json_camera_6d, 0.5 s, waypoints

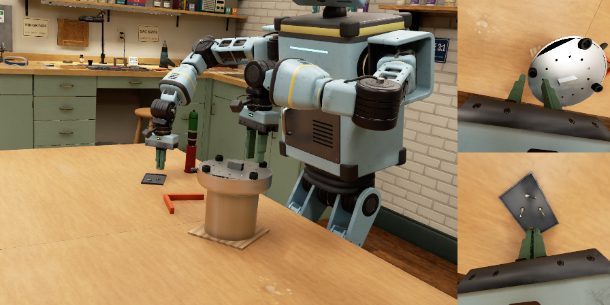R -249 49 1941, -8 97 24, -94 -16 30, 3. L 67 8 1365, -8 97 23, -52 -24 82, 34. Base. Camera 572, 8 -97 -24
{"right": {"position": [-0.249, 0.049, 1.941], "rotation": [-0.325, 0.202, -0.924, -0.942, -0.156, 0.297], "gripper": 0.003}, "left": {"position": [0.067, 0.008, 1.365], "rotation": [-0.849, 0.055, -0.526, -0.522, -0.241, 0.818], "gripper": 0.034}, "base": [0.000, 0.000, 0.000]}

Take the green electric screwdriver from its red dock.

{"right": {"position": [-0.249, 0.049, 1.942], "rotation": [-0.324, 0.202, -0.924, -0.942, -0.155, 0.297], "gripper": 0.000}, "left": {"position": [0.067, 0.008, 1.366], "rotation": [-0.849, 0.055, -0.526, -0.523, -0.239, 0.818], "gripper": 0.034}, "base": [-0.002, -0.032, 0.000]}
